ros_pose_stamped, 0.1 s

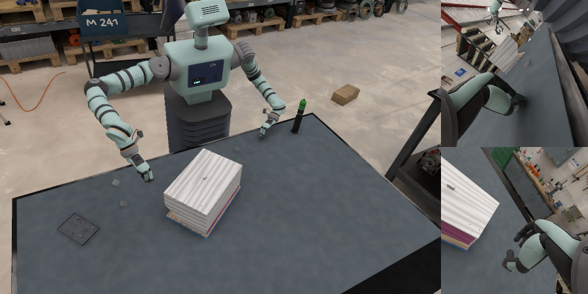R 542 -439 272, -1 0 -100, 94 34 -1, 12, tips 15 22 91, 14 57 91, 5 37 62. L 270 281 14, 21 -33 -92, -49 78 -39, 0, tips 13 -34 103, 14 -46 104, 6 -38 52. Base. Camera 1308 -540 1151, -64 34 -69, 43 90 5
right_pose: {position: {x: 0.5421, y: -0.4393, z: 0.2724}, orientation: {x: -0.573, y: -0.820, z: 0.001, w: 0.003}}
right_gripper: {position: 0.0118}
right_thumb: {thumb_x: 0.0145, thumb_y: 0.0224, thumb_z: 0.0908}
right_index: {index_x: 0.0145, index_y: 0.0571, index_z: 0.0911}
right_middle: {middle_x: 0.0055, middle_y: 0.0366, middle_z: 0.0625}
left_pose: {position: {x: 0.2699, y: 0.2807, z: 0.0136}, orientation: {x: -0.271, y: 0.942, z: -0.191, w: 0.055}}
left_gripper: {position: 0.0000}
left_thumb: {thumb_x: 0.0132, thumb_y: -0.0338, thumb_z: 0.1026}
left_index: {index_x: 0.0139, index_y: -0.0458, index_z: 0.1037}
left_middle: {middle_x: 0.0056, middle_y: -0.0377, middle_z: 0.0524}
base: {forward: 0.0000, left: 0.0000, turn_left: 0.000}

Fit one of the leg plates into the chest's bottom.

right_pose: {position: {x: 0.5422, y: -0.4393, z: 0.2723}, orientation: {x: -0.573, y: -0.820, z: 0.002, w: 0.002}}
right_gripper: {position: 0.0121}
right_thumb: {thumb_x: 0.0146, thumb_y: 0.0225, thumb_z: 0.0912}
right_index: {index_x: 0.0150, index_y: 0.0572, index_z: 0.0912}
right_middle: {middle_x: 0.0055, middle_y: 0.0366, middle_z: 0.0626}
left_pose: {position: {x: 0.2702, y: 0.2806, z: 0.0166}, orientation: {x: -0.271, y: 0.942, z: -0.191, w: 0.055}}
left_thumb: {thumb_x: 0.0143, thumb_y: -0.0419, thumb_z: 0.0995}
left_index: {index_x: 0.0154, index_y: -0.0385, index_z: 0.1009}
left_middle: {middle_x: 0.0055, middle_y: -0.0378, middle_z: 0.0532}
base: {forward: -0.0001, left: -0.0001, turn_left: 0.000}
